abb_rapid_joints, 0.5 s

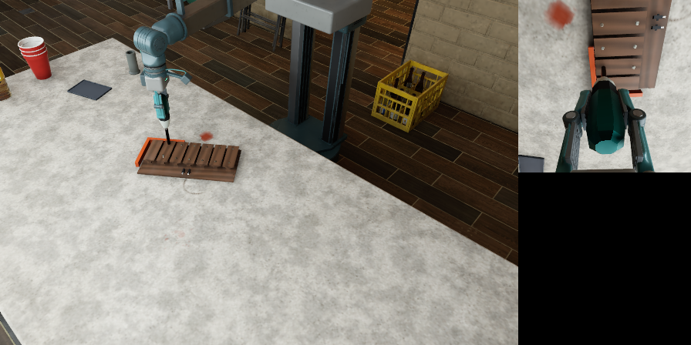R joints -8 88 182 182 1 -87 61, 869 117 160, 2 2 -100, 80 60 3, 33. Torso joints 685. Base. Camera 1465 1122 936, -52 -51 -68, -70 72 0
MoveAbsJ [-8.0,88.0,181.9,181.9,0.8,-86.8,61.1], vmax, fine, tool0;
g_MoveTo 33.3;
Set_torso [684.8];
Set_base [0.0,0.0,0.0];

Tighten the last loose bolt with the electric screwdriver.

MoveAbsJ [-11.0,87.8,228.0,228.0,-6.2,-100.9,63.7], vmax, fine, tool0;
g_MoveTo 15.0;
